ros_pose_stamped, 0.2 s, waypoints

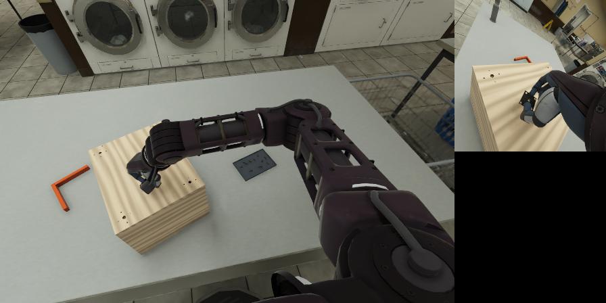R 455 26 234, -5 2 -100, 76 65 -2, 8, tips 14 25 91, 15 54 92, 5 38 53, -8 36 47, -18 35 43. Base. Head -26 51. Camera 120 -35 708, 56 -27 -78, -44 -90 0
pose: {position: {x: 0.4546, y: 0.0255, z: 0.2335}, orientation: {x: -0.417, y: -0.909, z: -0.001, w: 0.027}}
gripper: {position: 0.0079}
thumb: {thumb_x: 0.0144, thumb_y: 0.0253, thumb_z: 0.0908}
index: {index_x: 0.0148, index_y: 0.0540, index_z: 0.0917}
middle: {middle_x: 0.0051, middle_y: 0.0376, middle_z: 0.0526}
ring: {ring_x: -0.0084, ring_y: 0.0361, ring_z: 0.0470}
little: {little_x: -0.0183, little_y: 0.0352, little_z: 0.0428}
base: {forward: 0.0000, left: 0.0000, turn_left: 0.000}
head: {pan: -0.450, tilt: 0.897}

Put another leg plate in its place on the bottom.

pose: {position: {x: 0.4355, y: 0.0882, z: 0.2231}, orientation: {x: -0.283, y: -0.959, z: -0.001, w: 0.003}}
gripper: {position: 0.0000}
thumb: {thumb_x: 0.0167, thumb_y: 0.0358, thumb_z: 0.0859}
index: {index_x: 0.0163, index_y: 0.0452, index_z: 0.0871}
middle: {middle_x: 0.0051, middle_y: 0.0376, middle_z: 0.0525}
ring: {ring_x: -0.0086, ring_y: 0.0356, ring_z: 0.0472}
little: {little_x: -0.0178, little_y: 0.0344, little_z: 0.0435}
base: {forward: -0.0001, left: -0.0004, turn_left: 0.000}
head: {pan: -0.448, tilt: 0.897}
